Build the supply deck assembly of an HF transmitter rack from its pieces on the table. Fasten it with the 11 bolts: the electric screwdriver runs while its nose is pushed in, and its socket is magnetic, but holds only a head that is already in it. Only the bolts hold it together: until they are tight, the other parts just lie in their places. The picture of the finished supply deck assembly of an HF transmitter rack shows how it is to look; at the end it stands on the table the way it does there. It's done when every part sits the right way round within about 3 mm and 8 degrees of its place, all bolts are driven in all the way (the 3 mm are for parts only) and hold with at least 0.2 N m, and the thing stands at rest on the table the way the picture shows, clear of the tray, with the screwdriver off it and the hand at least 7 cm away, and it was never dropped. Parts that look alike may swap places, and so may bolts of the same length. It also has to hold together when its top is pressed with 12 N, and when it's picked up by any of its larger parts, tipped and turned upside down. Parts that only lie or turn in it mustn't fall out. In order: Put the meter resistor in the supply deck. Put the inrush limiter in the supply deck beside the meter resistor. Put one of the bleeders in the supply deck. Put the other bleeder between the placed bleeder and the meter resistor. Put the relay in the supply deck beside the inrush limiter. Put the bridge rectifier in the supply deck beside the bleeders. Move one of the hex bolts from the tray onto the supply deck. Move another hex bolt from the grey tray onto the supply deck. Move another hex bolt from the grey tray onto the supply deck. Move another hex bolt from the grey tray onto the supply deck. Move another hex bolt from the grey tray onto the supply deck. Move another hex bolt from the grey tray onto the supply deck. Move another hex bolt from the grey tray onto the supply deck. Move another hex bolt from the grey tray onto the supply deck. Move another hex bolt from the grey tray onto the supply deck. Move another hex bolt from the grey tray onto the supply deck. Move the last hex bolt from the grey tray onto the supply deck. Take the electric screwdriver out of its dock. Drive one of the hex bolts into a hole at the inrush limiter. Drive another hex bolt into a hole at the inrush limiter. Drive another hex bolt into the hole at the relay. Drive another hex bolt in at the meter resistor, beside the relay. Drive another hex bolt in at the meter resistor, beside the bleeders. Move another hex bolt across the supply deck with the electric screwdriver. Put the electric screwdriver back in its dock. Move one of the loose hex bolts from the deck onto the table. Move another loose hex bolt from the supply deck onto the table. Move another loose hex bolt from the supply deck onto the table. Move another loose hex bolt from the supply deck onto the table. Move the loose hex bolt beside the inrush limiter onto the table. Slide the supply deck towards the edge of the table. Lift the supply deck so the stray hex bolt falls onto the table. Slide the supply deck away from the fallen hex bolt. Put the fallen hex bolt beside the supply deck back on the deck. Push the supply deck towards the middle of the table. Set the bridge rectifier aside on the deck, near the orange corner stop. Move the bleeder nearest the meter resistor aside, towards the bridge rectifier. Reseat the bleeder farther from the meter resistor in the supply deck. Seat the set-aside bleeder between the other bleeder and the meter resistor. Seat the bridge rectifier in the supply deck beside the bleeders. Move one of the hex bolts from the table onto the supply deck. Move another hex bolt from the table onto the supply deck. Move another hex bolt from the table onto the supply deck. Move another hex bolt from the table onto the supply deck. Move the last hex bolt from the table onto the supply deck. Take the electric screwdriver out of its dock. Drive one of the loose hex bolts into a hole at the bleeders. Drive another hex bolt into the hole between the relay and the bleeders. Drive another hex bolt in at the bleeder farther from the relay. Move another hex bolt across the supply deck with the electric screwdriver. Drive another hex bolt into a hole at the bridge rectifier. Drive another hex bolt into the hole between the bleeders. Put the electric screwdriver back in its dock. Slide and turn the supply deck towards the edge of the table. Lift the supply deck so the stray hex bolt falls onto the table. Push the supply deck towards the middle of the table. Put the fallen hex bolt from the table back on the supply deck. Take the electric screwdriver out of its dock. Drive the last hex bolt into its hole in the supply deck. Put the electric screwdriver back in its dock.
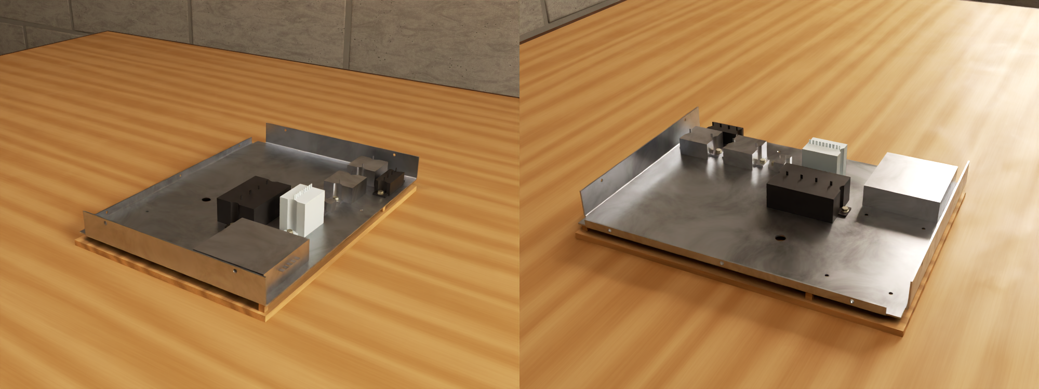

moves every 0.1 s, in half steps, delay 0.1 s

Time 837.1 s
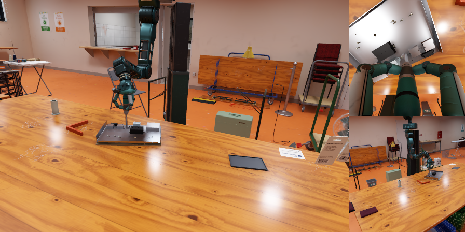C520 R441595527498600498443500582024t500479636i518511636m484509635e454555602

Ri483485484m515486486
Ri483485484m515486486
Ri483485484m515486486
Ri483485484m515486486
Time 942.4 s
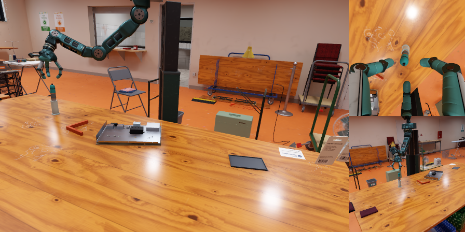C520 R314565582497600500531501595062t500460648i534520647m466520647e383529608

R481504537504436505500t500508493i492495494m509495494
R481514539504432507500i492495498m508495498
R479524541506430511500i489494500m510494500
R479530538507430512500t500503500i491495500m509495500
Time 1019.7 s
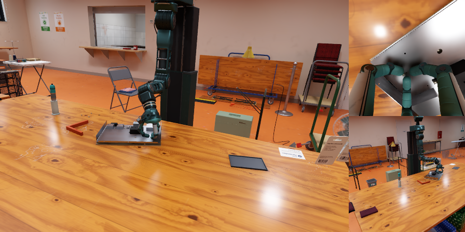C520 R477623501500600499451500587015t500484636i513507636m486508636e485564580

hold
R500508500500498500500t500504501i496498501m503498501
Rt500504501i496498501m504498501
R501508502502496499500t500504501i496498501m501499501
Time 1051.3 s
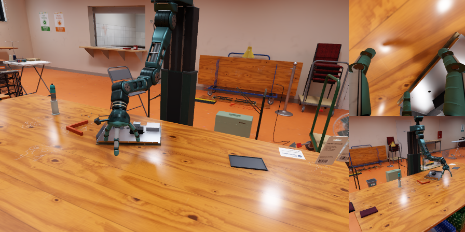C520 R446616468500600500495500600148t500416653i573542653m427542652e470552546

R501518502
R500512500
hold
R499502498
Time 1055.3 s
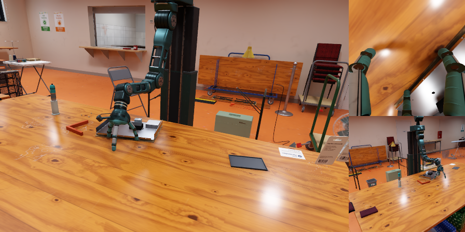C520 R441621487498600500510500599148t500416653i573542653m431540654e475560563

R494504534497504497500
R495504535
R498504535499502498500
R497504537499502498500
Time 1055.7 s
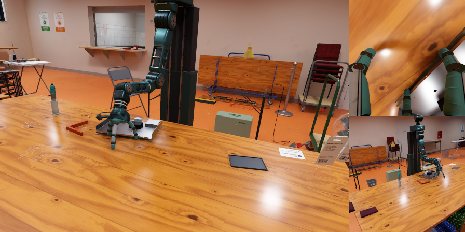C520 R440621491499600501514499599148t500416653i573542653m433539655e476561566

R497502537m493504497
R495502535496500498500m493504497
R497502534
R497502534497498497500
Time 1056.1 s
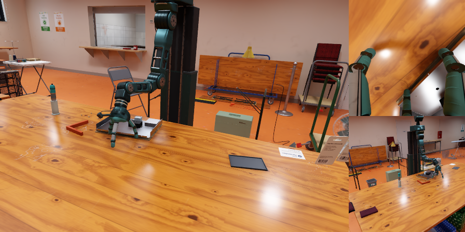C520 R440621495498600501518500598148t500416653i573542653m433539655e477562569

R497502531497500497500
R497504528
R496502524
R498502520m495503498
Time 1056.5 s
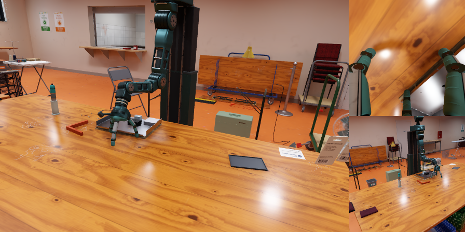C520 R439621498498600501520499598148t500416653i573542653m431540654e478563572

R498502517497498497500
hold
hold
Rm494503498
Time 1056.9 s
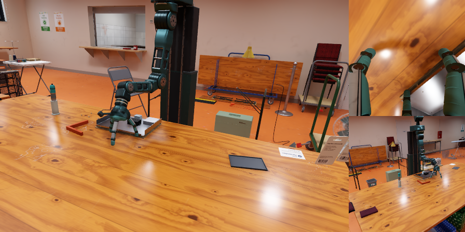C520 R439621500498600500521500598148t500416653i573542653m431540654e479563573

Rm494504497
Rm493504497
Rm492504496
Rm491505496
hold
Rm490506496
Rm490506495
Rm490506495
Rm489506494
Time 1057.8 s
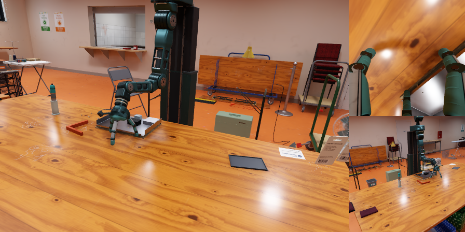C520 R439621500498600499521501598148t500416653i573542653m430541654e479563573

Rm489507494
Rm488507494
Rm488507494
R502498509500496497500m494503497
Rm497502499
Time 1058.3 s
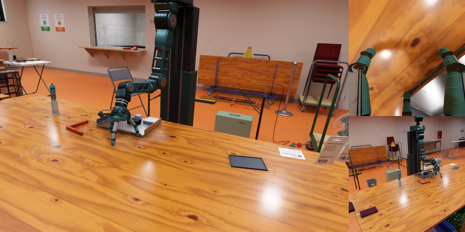C520 R439621499498600500520500598148t500416653i573542653m426543652e479563573

Rm498501499
Rm499501500
hold
hold
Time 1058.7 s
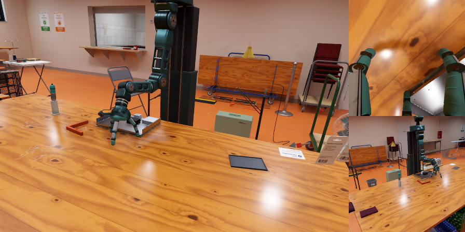C520 R439621500498600499520501598148t500416653i573542653m428541653e479563574

hold
hold
Rm497502498
Rm496502498
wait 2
Rm496503498
hold
Rm495503498
hold
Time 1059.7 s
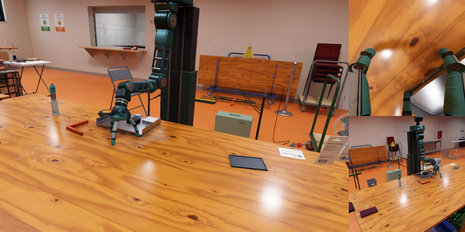C520 R439621500499600499520501598148t500416653i573542653m428542653e479563574

hold
Rm495503497
hold
Rm494503497
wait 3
R499498506502498499500
R498500507502502499500m494504497
R495500507502506499500
R495500507502510496500
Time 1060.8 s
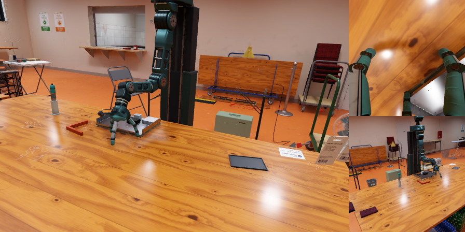C520 R439621501498600499523501597148t500416653i573542653m427542652e479563574

R495500507500512497500
R494498505502514499500
R497496505502514499500
R498496507500512500500m497502499
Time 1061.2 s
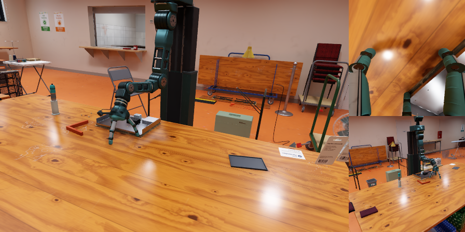C520 R438622502499600500532500595148t500416653i573542653m425543651e479563574

R499496508499508498500
R503496510500506497500m498501499
R504498515m498501499
R505498519
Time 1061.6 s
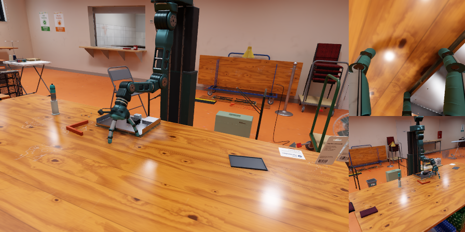C520 R438621504498600499537501593148t500416653i573542653m427542652e480564576

R508498525m497502498
R506498529502498499500m497502499
R506504532502498499500m498501499
R507506533m498501499
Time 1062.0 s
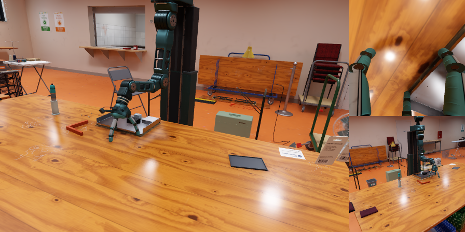C520 R439620506499600499539502592148t500416653i572542653m427542653e482564578

R508506532m501500500
R510506534503498497500
R511508535
R511508538
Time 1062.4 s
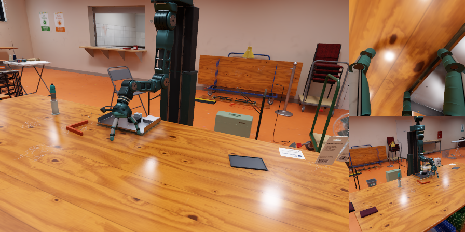C520 R439620509498600499538502592148t500416653i571541653m428542653e483564581

R515508540503500497500
R516508538
R518508537
R518508537i505503498
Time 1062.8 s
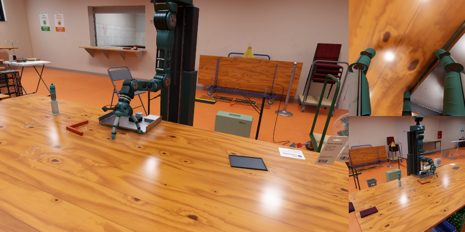C520 R440620513498600498537502593147t500416653i569540654m428541653e486565584

R517510536
R513508531
R513508528
hold
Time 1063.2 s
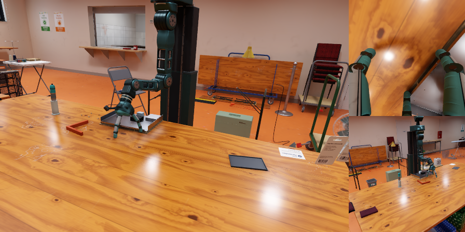C520 R441620516498600499536502593148t500416653i569540654m428542653e488565587

hold
hold
Ri505503498
hold
R509506514503508497500i506503497
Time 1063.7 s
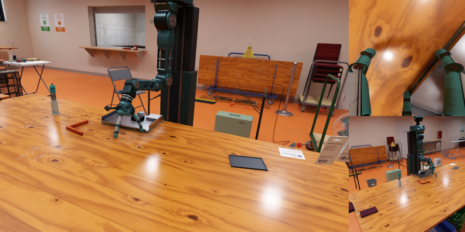C520 R441620517498600499536502593148t500416653i569540654m427542653e488565588

Ri506504497
Ri507504496
R509506514i508505496
hold
Ri509505496
Ri510506496
hold
Ri510506495
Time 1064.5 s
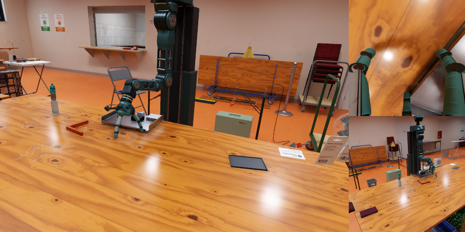C520 R441621517498600499536501593148t500416653i570541654m427542652e488565587

Ri511506495
Ri511506494
Ri511507494
Ri506503497
Ri501501500
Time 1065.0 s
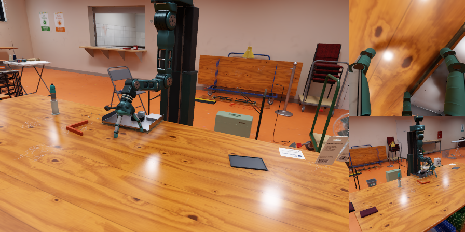C520 R441620517498600499536501593148t500416653i576544651m427542652e488565587

Ri499499501
hold
Ri501500500
Ri501501499
hold
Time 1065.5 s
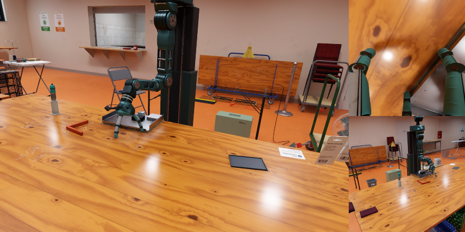C520 R442621517498600500536501593148t500416653i572541653m427542652e488565588

hold
R506504511500506497500
Ri504502498
hold
R508506509i505503498
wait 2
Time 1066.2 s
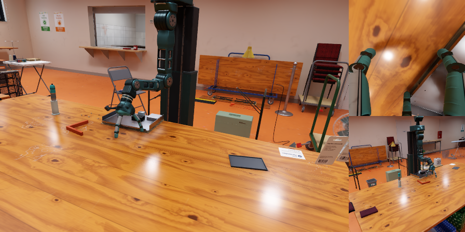C520 R442621517498600499537501593148t500416653i571541653m427542652e488565588

Ri505503498
hold
hold
hold
Ri505503498
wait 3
Ri506503497
hold
R504504515
R505506519
R507506520502508499500
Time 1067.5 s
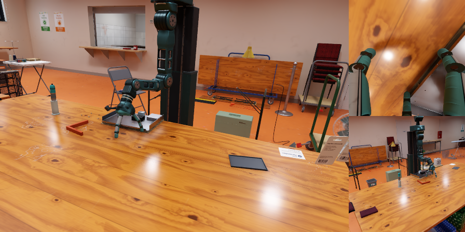C520 R442620518498600499536501593148t500416653i571541653m427542652e488565588

R508508525i508505496
R510508528502510496500
R513506531i506504497
R514508533i504502498
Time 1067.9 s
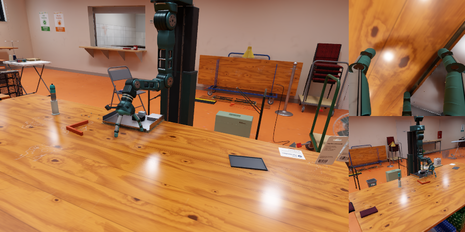C520 R441620519498600499537502593148t500416653i572542653m426542652e489565589

R513510531502512496500i502501499
R513508531
R511508532i502501499
R511508532502512496500
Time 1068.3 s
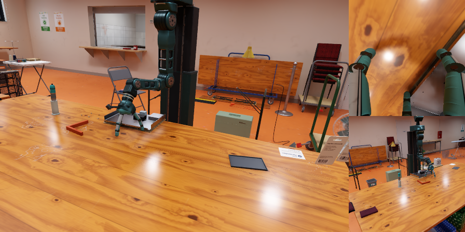C520 R442620522497600499537502593148t500416653i570540654m426542652e491565591

R511506529i505503498
R513506528502512496500i505503498
R512504524
R512504524503510497500i505503498
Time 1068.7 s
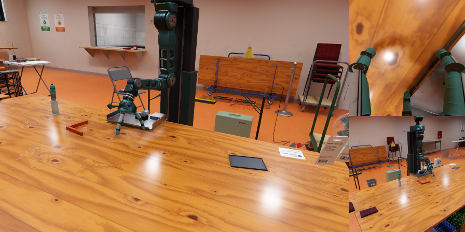C520 R442620526498600499540502592148t500416653i569540654m426542652e493564593

R510504525i506504498
R510504525502508499500i507504497
R512506527502508499500i508505496
R513508525i507504497
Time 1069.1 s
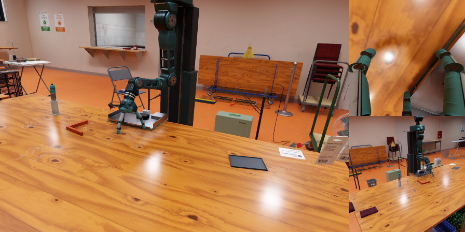C520 R443620528498600499541502591148t500416653i570540654m426542652e494564595

R513508525502510496500i505503498
hold
R511508519i503502499
R511508517
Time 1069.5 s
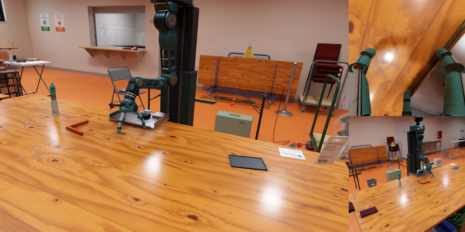C520 R443620530498600499542502591148t500416653i571541654m426542652e496564596

hold
Ri505503497
hold
Ri506504497
Ri507504497
Ri508505496
hold
Ri509505496
Ri509505496
R510506515503508497500i510506495
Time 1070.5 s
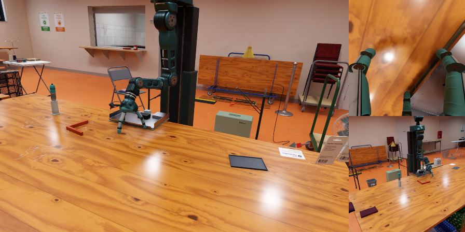C520 R443620530498600499542502591148t500416653i570540653m426542652e496564596

Ri509505496
Ri505503498
Ri501500500
Ri499499501
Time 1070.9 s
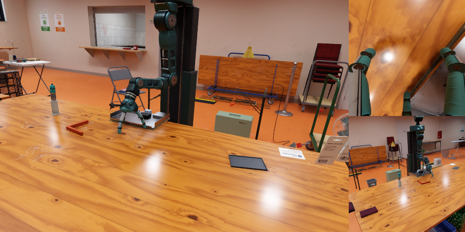C520 R444620530498600499543501590148t500416653i576544651m426542652e496564596

Ri499499501
hold
hold
Ri503501498
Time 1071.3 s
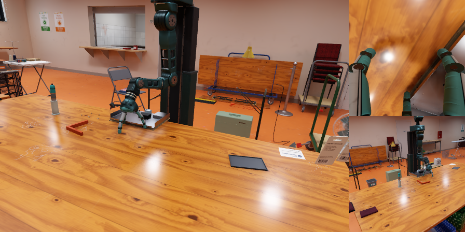C520 R444621531498600500543501590148t500416653i571541654m426542652e496564597

hold
Ri504502498
hold
Ri505503498
hold
Ri505503498
hold
Ri506503497
hold
Ri506504497
hold
Ri507504497
hold
Ri507504497
hold
Ri507504497
Ri508504496
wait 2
Ri508505496
R503504510
R502504509
R501504507i509505496
R501502504
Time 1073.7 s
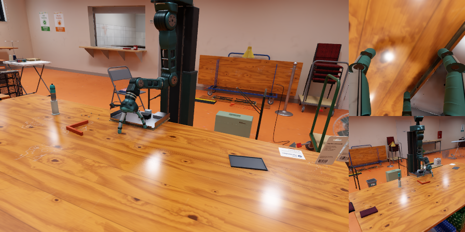C520 R444621530499600499544501590148t500416653i572542653m426542652e496564596

R500498503
R498492501
R497482500
R499472498
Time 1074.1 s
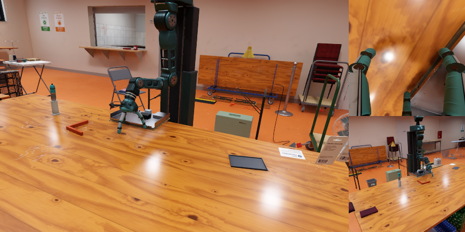C520 R444620530499600500545501590148t500416653i575543652m426542652e495564596

R502460499i505503497
R503450497i500500499
R501440494i495497502
R496434493i494496503
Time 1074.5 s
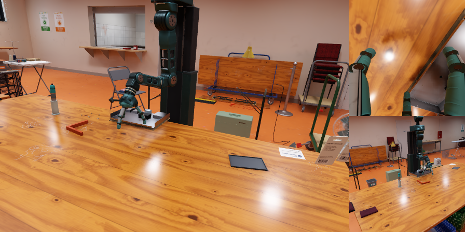C520 R444612530499600500545501589148t500416653i579546649m426542652e495564595

R494440492
R494448492
R496462495
R497474497
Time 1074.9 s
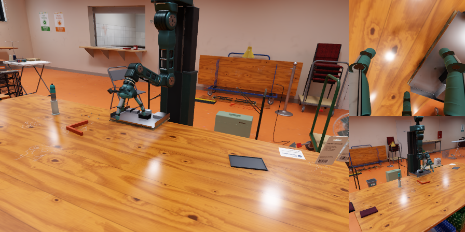C520 R443600528499600500546501589148t500416653i574543652m426542652e491564591

R499488498
hold
hold
R500500500
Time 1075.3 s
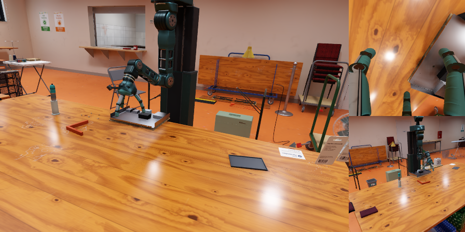C520 R443596528499600500545500589148t500416653i573542652m426542652e490565590

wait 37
R505496496496498498500
R511494494492494496500t500502500i498499500m502499500
R519490489483488496500t500508500i493496500m507496500
R526486484476482494500t500511500i489494500m511494500
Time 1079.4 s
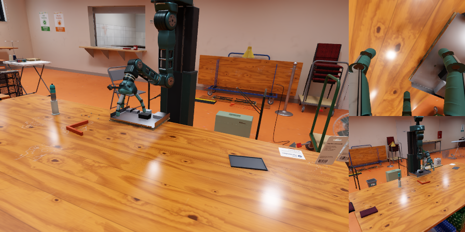C520 R444595526501600496543503590148t500417653i572541652m428542652e490565590

R533480480468476490500t500510500i490494500m510494500
R539476478463472487500t500508500i490494500m510494500
R542474475460470486500t500505500i490494500m510494500
R544474471460470486500t500505500i490494500m510494500
